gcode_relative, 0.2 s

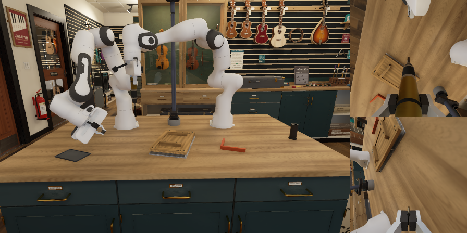R 456 -391 107, -26 71 -65, 50 -48 -72, 2. L 392 -221 366, 0 -1 -100, -91 -41 0, 31. Camera 1476 -18 463, -97 2 -26, 2 100 -1

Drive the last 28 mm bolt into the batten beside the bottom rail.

T1 G91 G1 X-9.7 Y30.7 Z6.4 A-0.6 B17.2 C-11.2 S0.0
T2 G91 G1 X0.0 Y0.1 Z0.0 A0.0 B0.0 C0.0 S0.0
